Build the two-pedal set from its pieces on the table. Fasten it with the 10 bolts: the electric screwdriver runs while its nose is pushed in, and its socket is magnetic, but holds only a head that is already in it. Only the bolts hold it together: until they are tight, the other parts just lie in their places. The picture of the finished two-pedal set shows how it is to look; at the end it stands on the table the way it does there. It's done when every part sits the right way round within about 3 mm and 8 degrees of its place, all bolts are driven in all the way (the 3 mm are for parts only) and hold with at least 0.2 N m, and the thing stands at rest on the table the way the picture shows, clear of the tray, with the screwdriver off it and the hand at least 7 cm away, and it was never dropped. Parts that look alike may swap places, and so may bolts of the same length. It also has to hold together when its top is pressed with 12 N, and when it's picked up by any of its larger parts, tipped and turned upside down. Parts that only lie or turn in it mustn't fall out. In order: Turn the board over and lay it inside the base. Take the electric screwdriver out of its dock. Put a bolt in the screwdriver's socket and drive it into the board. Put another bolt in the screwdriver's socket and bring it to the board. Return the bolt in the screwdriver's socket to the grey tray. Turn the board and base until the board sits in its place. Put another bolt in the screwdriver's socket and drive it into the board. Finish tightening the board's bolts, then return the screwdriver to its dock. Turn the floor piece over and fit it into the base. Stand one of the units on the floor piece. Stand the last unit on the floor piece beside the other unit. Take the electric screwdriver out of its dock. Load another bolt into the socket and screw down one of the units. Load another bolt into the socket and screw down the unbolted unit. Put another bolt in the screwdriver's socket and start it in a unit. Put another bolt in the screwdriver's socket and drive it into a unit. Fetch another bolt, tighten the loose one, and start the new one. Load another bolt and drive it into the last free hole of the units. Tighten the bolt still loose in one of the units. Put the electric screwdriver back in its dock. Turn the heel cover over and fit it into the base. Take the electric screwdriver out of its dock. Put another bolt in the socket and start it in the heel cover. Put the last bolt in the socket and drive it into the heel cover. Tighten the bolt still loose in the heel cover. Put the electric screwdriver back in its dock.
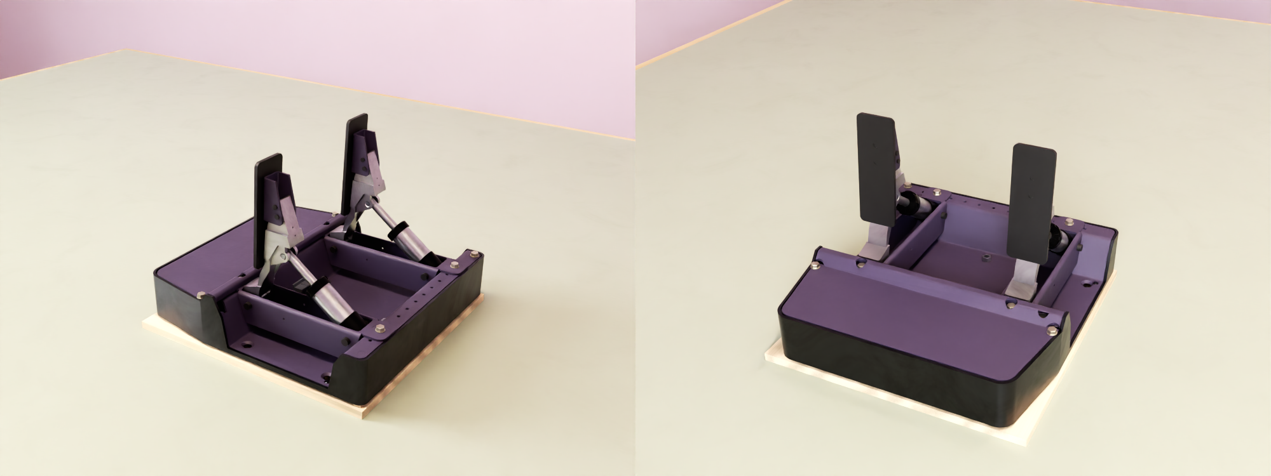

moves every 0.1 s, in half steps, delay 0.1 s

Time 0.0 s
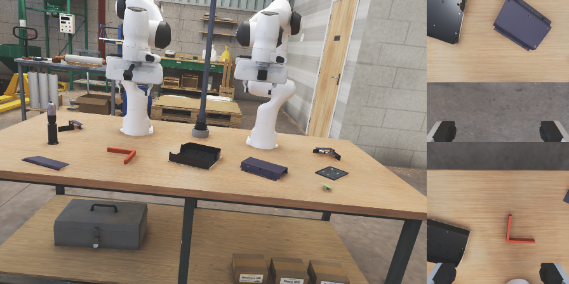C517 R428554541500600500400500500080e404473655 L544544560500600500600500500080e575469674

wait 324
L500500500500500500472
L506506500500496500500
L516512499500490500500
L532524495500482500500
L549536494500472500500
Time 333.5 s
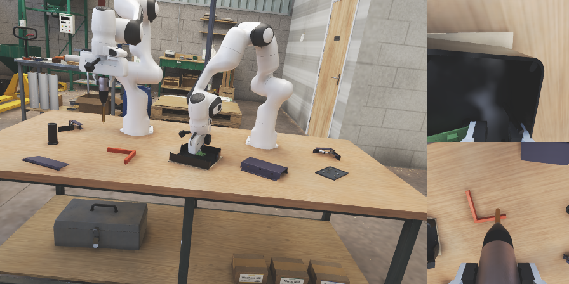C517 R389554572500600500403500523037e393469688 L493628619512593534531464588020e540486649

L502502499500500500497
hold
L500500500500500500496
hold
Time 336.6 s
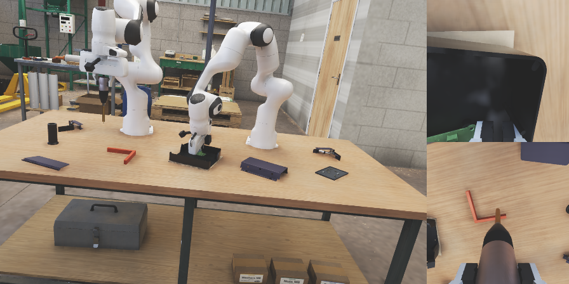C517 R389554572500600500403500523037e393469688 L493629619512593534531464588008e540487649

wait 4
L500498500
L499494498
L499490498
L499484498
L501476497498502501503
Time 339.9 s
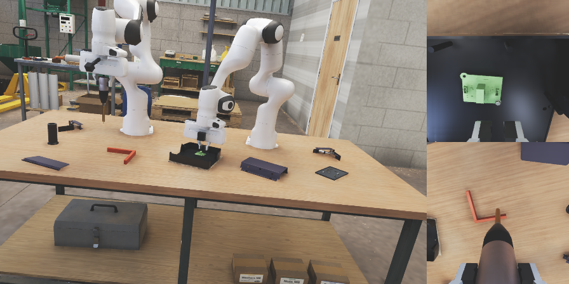C517 R389554572500600500403500523037e393469688 L496622602500600500594500467011e550482648

hold
hold
hold
hold
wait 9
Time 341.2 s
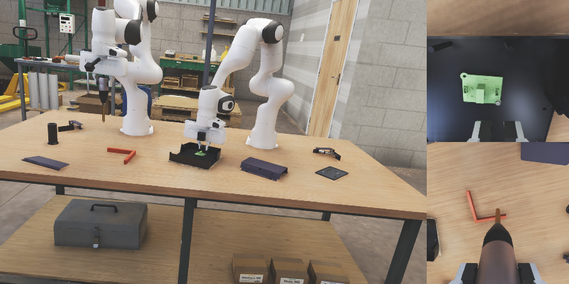C517 R389554572500600500403500523037e393469688 L496622602500600500594500467011e550482648

hold
hold
hold
hold
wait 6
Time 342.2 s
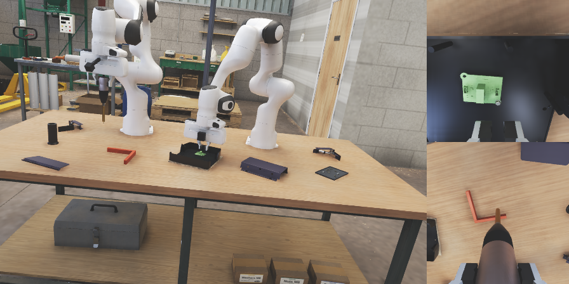C517 R389554572500600500403500523037e393469688 L496622602500600500594500467011e550482648

hold
hold
hold
hold
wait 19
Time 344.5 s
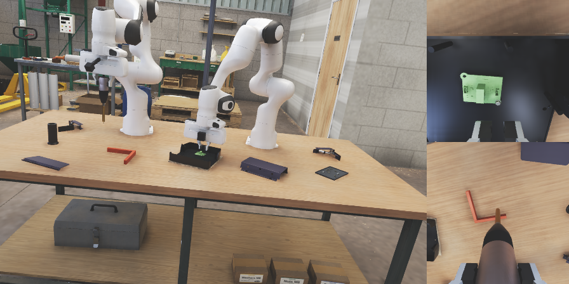C517 R389554572500600500403500523037e393469688 L496622602500600500594500467011e550482648

hold
hold
hold
hold
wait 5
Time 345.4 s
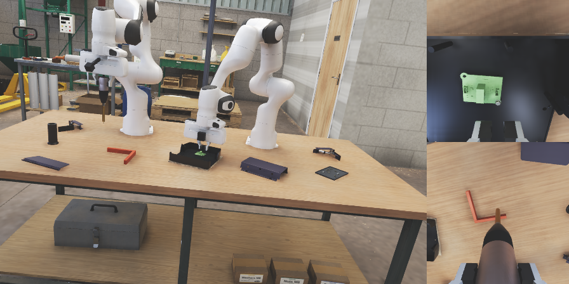C517 R389554572500600500403500523037e393469688 L496622602500600500594500467011e550482648

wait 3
L500500500500500500503
L499504498500502500500
L499506498500504500500
L499510498498506501495
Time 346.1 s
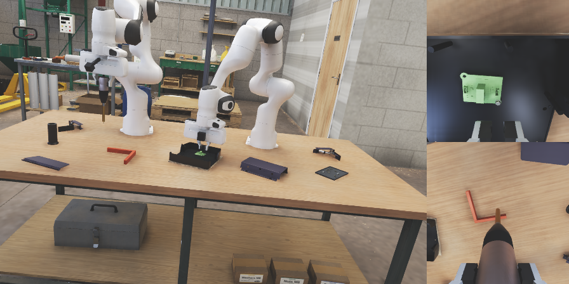C517 R389554572500600500403500523037e393469688 L496622602500600500594500466014e550482648

L499514498498508501500
L500516500500508500500
L499512498500508500500
L499510498
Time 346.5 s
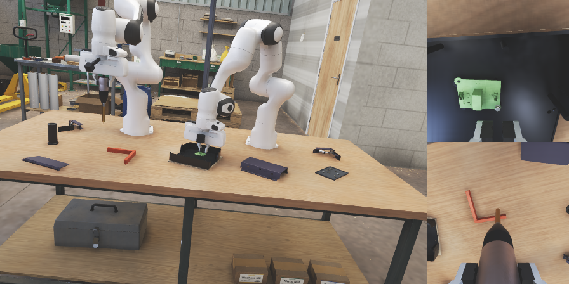C517 R389554572499600500403500523037e393469688 L496625602500600500592500461008e549483646

L500508500
L498506501
L497504499
L500506500
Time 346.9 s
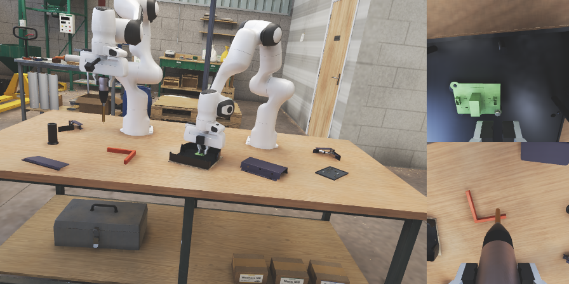C517 R389554572500600500403500523037e393469688 L496626602500600500591500459008e548485645

L500506500
L500506500
L500506500
L501506502
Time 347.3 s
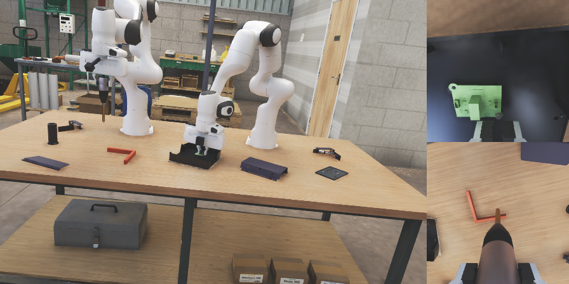C517 R389554572500600500403500523037e393469688 L496627601500600500591500459008e547485644

L500504500
L500504500
hold
L500502500
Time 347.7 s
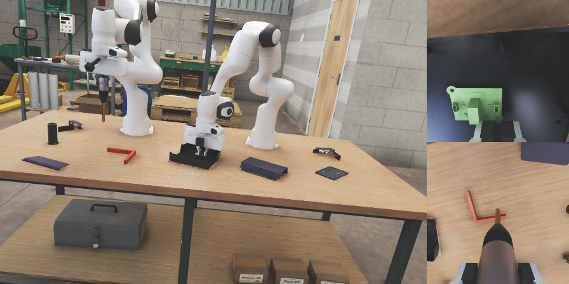C517 R389554572500600500403500523037e393469688 L496629602500600500591500459008e546486643

L500504500
hold
hold
L501504502
hold
L503504501
hold
L503506501
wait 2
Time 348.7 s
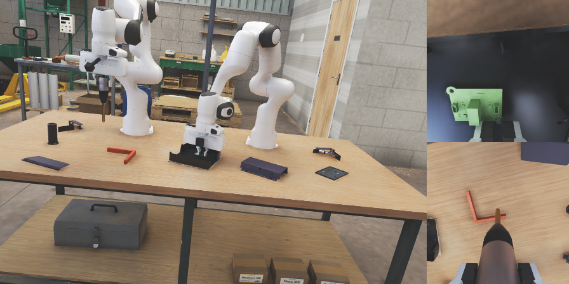C517 R389554572500600500403500523037e393469688 L496629601499600500591501459009e546486643

hold
hold
hold
hold
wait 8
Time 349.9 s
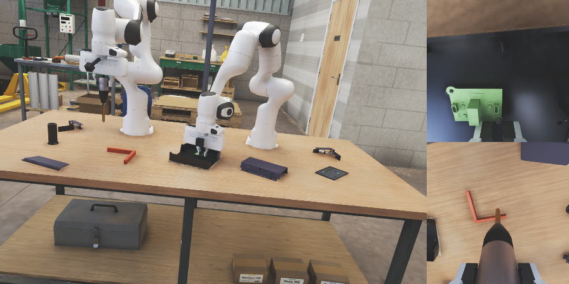C517 R389554572500600500403500523037e393469688 L495629601499600500591501459009e546486643

hold
hold
hold
hold
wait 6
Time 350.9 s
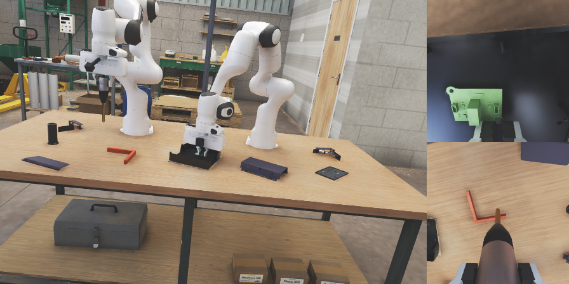C517 R389554572500600500403500523037e393469688 L495629601499600500591501459009e546486643

hold
hold
hold
hold
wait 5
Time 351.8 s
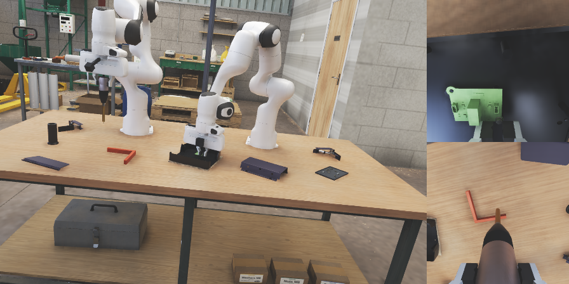C517 R389554572500600500403500523037e393469688 L496629601499600500591501459009e546486643

hold
hold
hold
hold
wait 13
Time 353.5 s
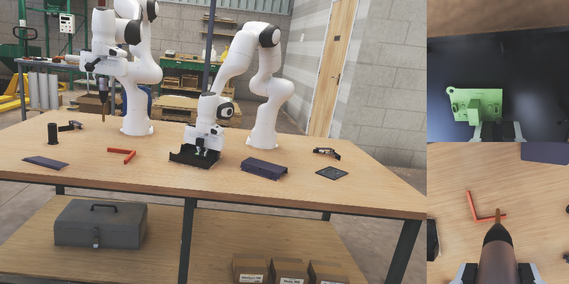C517 R389554572500600500403500523037e393469688 L496629601499600500591501459009e546486643

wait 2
L502504499
L502502499
L502500499
hold
L502498499
hold
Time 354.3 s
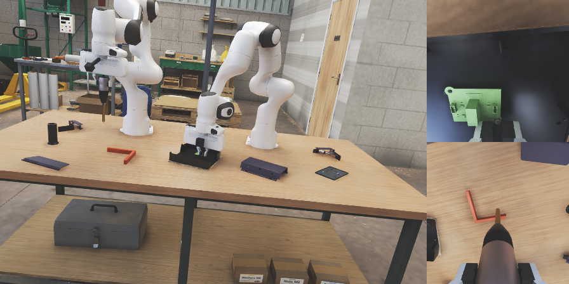C517 R389554572500600500403500523037e393469688 L496629601500600500591500460008e546486643

L500496500
L500498500
L500500500
L502502499
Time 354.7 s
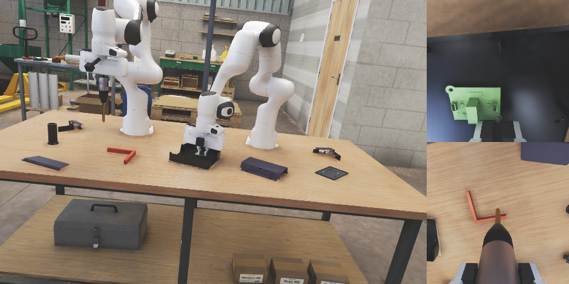C517 R389554572500600500403500523037e393469688 L496628601500600500591500459008e547486643

hold
L500502500
hold
L500502500
hold
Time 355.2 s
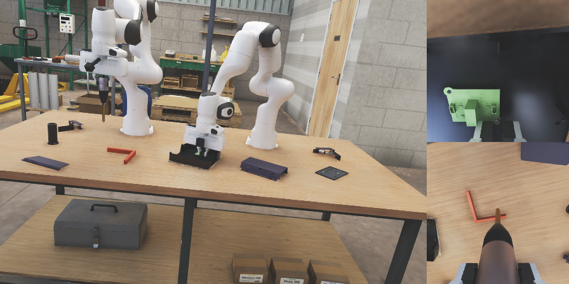C517 R389554572500600500403500523037e393469688 L496629601500600500591500459008e546486643

L500502500
hold
hold
hold
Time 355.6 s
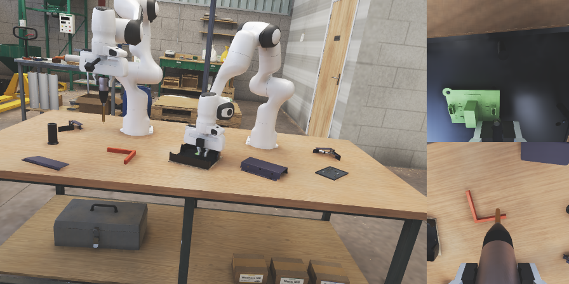C517 R389554572500600500403500523037e393469688 L496629601500600500591500459008e546486643

hold
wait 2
L500502500
hold
hold
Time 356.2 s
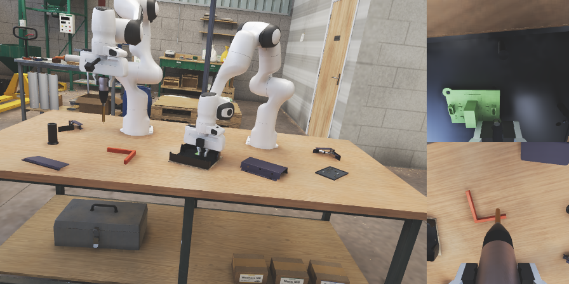C517 R389554572500600500403500523037e393469688 L496629601500600500591500459008e546486643

hold
hold
hold
hold
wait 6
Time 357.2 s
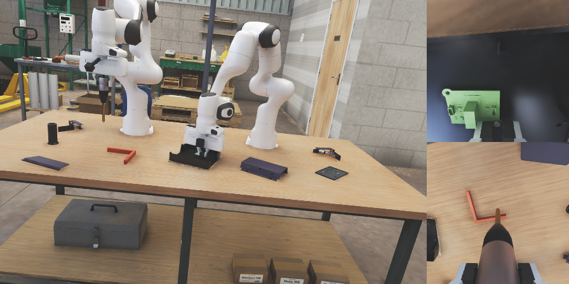C517 R389554572500600500403500523037e393469688 L496629601500600500591500459008e546486643

hold
hold
hold
hold
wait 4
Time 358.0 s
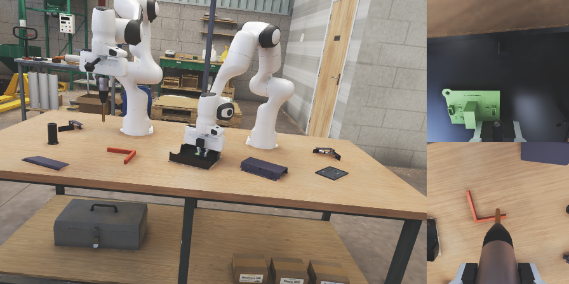C517 R389554572500600500403500523037e393469688 L496629601500600500591500459008e546486643

hold
L500500500500502500497
hold
hold
hold
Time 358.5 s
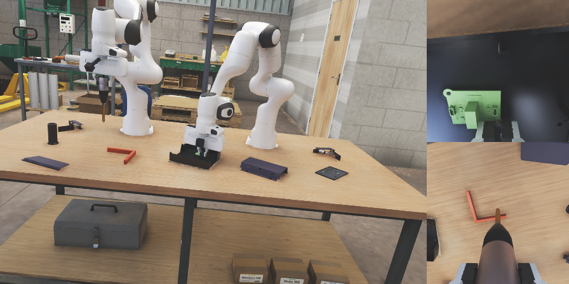C517 R389554572500600500403500523037e393469688 L496629601500600500591500459005e546486643

hold
L500500500500498500506
hold
hold
